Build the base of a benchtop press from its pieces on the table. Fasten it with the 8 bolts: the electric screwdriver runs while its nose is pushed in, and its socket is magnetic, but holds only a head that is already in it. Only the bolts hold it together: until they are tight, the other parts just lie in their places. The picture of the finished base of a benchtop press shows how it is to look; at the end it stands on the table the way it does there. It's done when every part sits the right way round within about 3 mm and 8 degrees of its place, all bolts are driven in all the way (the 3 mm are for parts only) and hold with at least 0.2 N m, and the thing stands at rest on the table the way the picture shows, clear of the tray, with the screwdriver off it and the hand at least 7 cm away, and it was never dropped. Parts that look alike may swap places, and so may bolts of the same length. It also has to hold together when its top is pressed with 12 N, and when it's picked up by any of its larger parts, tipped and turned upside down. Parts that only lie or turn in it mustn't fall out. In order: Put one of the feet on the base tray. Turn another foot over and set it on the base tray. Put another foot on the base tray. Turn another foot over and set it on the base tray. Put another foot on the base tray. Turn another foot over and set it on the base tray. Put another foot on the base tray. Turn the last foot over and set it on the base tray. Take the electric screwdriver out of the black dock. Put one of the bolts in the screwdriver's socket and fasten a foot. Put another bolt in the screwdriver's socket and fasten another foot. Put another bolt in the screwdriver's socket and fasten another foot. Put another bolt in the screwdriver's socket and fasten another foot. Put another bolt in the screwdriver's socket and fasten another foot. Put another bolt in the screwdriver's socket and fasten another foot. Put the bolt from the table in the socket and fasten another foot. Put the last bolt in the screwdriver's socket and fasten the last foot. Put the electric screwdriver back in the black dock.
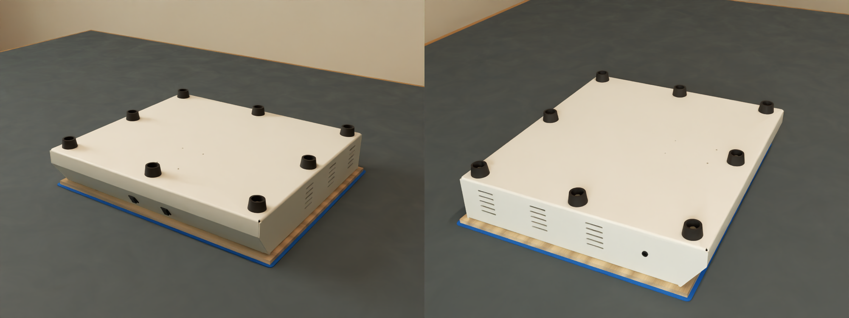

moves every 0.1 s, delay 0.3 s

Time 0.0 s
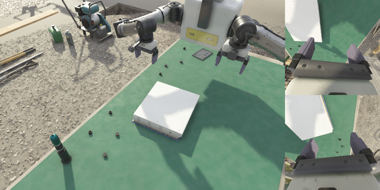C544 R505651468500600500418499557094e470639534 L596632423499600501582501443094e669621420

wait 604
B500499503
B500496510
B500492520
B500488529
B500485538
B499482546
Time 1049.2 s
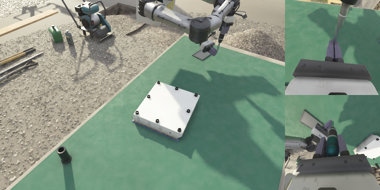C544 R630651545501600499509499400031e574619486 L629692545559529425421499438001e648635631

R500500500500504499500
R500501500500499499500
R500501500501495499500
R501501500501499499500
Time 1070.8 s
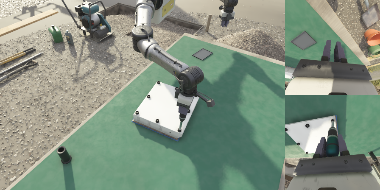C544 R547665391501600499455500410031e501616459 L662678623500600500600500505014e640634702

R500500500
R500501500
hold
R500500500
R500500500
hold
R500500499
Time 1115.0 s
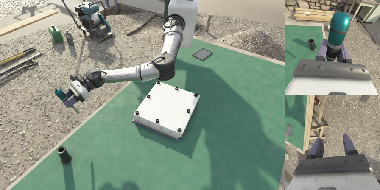C544 R442646639518583447404527511056e500636700 L411662399427527437435499576031e526638433

Re497509496 Le500518500
Le500518500
Le499517500
Le499516500
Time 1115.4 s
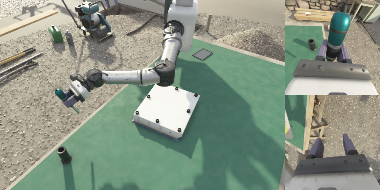C544 R442646638518583447404527511056e499640699 L411662399427527437435499576031e526647432

Le499514500
Le499512500
L500500500e499510500
R499501500
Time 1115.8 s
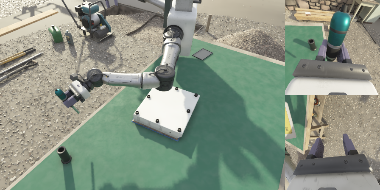C544 R442646639518583447404527511056e498644697 L411662399427527437435499576031e526655432

Le499507500
R500501500
hold
hold
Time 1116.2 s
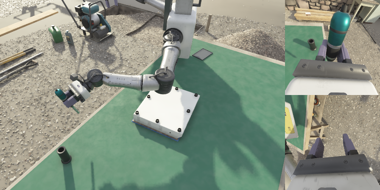C544 R442646638518583447404527511056e498646696 L411662399427527437435499576031e526659433

hold
hold
L500500499
hold
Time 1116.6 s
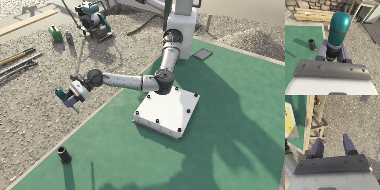C544 R442646639518583447404527511056e498646695 L411662399427527437435499576031e526660433

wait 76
L499499497
L498499489498499502500
L497498479497497503500
L495498468496496504500
L494497459494496506500
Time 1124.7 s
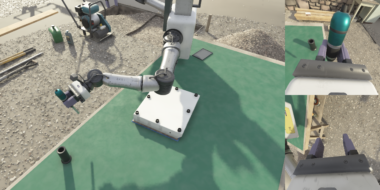C544 R442646639518583447404527511056e498646695 L411662398427527437435499576031e526660433

L494497452493495507500
L494497448493493507500
L493498447493493507500
L494500453493494507500
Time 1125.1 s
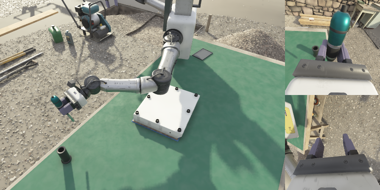C544 R442646639518583447404527511056e498646696 L409662385429518432431500572031e522660434

L496508465494496505500
L498517479497497503500
L500524490
L500526498
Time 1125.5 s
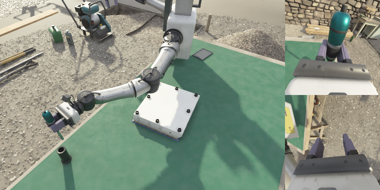C544 R442646638518583447404527511056e498646696 L407661362435503424424500565031e508662438

R500500499 L500526500
L500526500
L500526500
L500525500
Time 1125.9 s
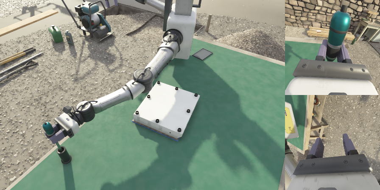C544 R442646639518583447404527511056e498646695 L406671357436500423423499564031e501667442

L500522500
L500519499
L499514499
L499509500
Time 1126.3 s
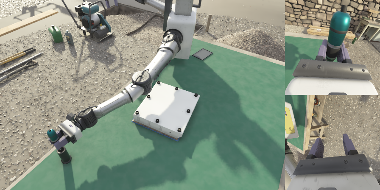C544 R442646638518583447404527511056e498646695 L407682357436500423423499564031e499671443

hold
hold
hold
hold
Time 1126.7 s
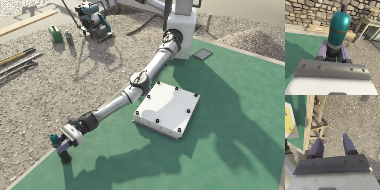C544 R442646638518583447404527511056e498646695 L407689357437500423423500563031e497675445

hold
L499500501500500500525
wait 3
L500500500
hold
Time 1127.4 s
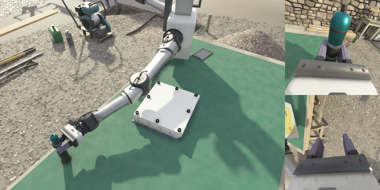C544 R442646638518583447404527511056e498646695 L407689357437500423423500563031e497675445

hold
hold
hold
L503500504
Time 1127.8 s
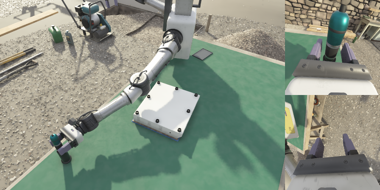C544 R442646638518583447404527511056e498646695 L406689357437500423423500563056e497675445

L509500510
L516500517
L521500522
L522492524502502498500
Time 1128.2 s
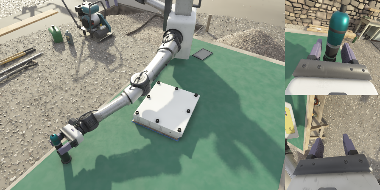C544 R442646638518583447404527511056e498646695 L407689358437500423423499563056e499674444

L519479524505504495500
L516466520507506492500
L513458516509507491500e534478492
L511455514510508490500
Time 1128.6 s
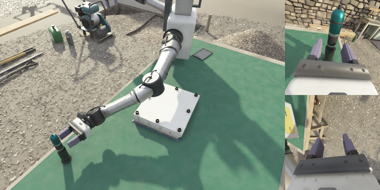C544 R442646638518583447404527511056e498646695 L415688367436501423423500564056e516665435

L510456514509508490500
L509460513508508492500
L507466511507507493500
L505474509505505494500
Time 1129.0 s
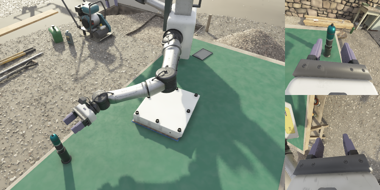C544 R442646638518583447404527511056e498646695 L421671375431520431429501571056e531655432

L504482506504503496500
L502490503503502498500
L501496501
hold
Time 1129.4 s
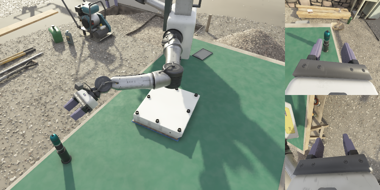C544 R442646638518583447404527511056e498646695 L424656380428534440437501577056e536649432

hold
hold
hold
hold
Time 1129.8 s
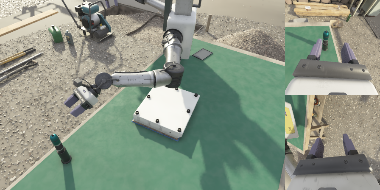C544 R442646638518583447404527511056e498646695 L425654381427537442438500578056e536648432

hold
hold
hold
hold
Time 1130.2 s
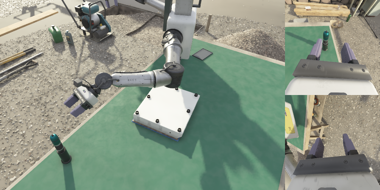C544 R442646638518583447404527511056e498646695 L425654381427537442438500578056e536648432

hold
hold
hold
hold
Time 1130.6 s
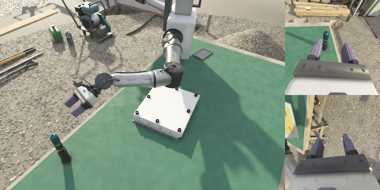C544 R442646638518583447404527511056e498646695 L425654381427537442438500578056e536648432

done
